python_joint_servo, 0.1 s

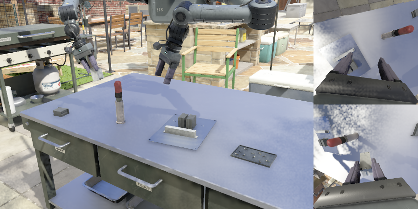R joints 91 78 -109 118 -67 14 -64, 338 -330 246, -13 36 -92, 20 -90 -38, 34. L joints 70 42 -84 128 -73 -21 -47, 362 77 255, 13 -32 -94, -59 -79 19, 76. Torso joints 522. Base. Camera 1455 645 601, -82 -45 -36, -47 88 -3
right.servo_j([1.596, 1.365, -1.905, 2.058, -1.168, 0.236, -1.115])
right.gripper.move(0.034)
left.servo_j([1.214, 0.739, -1.460, 2.235, -1.268, -0.371, -0.814])
left.gripper.move(0.076)
torso.move(0.522)
base.move(0.000, 0.000, 0.000)

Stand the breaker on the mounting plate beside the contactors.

right.servo_j([1.576, 1.332, -1.848, 2.041, -1.104, 0.369, -0.840])
right.gripper.move(0.020)
left.servo_j([1.235, 0.716, -1.404, 2.231, -1.265, -0.341, -0.630])
left.gripper.move(0.079)
